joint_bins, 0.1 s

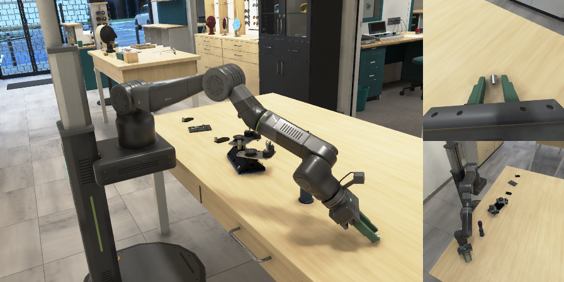R joints 63 85 27 30 27 -40, 461 -785 19, 51 -50 -70, -70 -71 0, 30. Torso joints 480. Base. Camera -254 -1373 619, 39 85 -35, 90 -44 -7

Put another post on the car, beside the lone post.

128 128 128 128 128 128 69 128 128 128 128
